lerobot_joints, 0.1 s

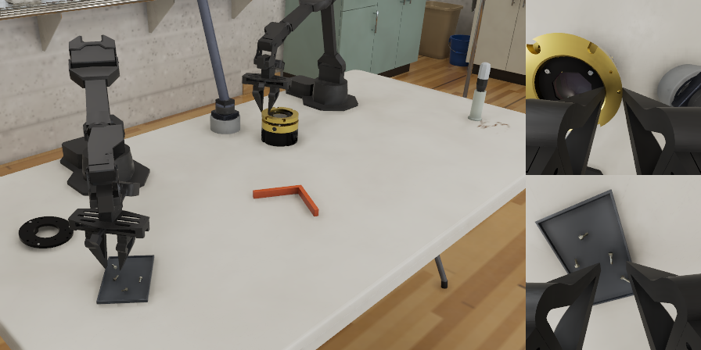R joints -30 27 88 0 66 -155, 459 -695 41, -1 1 -100, -82 -57 0, 30. L joints 79 17 92 0 70 14, 141 46 96, 1 -1 -100, -91 -42 0, 20. Camera 1310 -1138 703, -63 63 -45, 70 71 2
{"right_j1.pos": -29.5, "right_j2.pos": 26.5, "right_j3.pos": 88.2, "right_j4.pos": 0.1, "right_j5.pos": 65.8, "right_j6.pos": -154.5, "right_grip.pos": 45, "left_j1.pos": 79.3, "left_j2.pos": 17.2, "left_j3.pos": 91.7, "left_j4.pos": -0.2, "left_j5.pos": 70.3, "left_j6.pos": 14.3, "left_grip.pos": 30}

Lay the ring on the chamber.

{"right_j1.pos": -29.5, "right_j2.pos": 26.5, "right_j3.pos": 88.2, "right_j4.pos": 0.1, "right_j5.pos": 65.8, "right_j6.pos": -154.5, "right_grip.pos": 45, "left_j1.pos": 79.1, "left_j2.pos": 17.4, "left_j3.pos": 91.8, "left_j4.pos": -0.2, "left_j5.pos": 70.0, "left_j6.pos": 14.1, "left_grip.pos": 23}
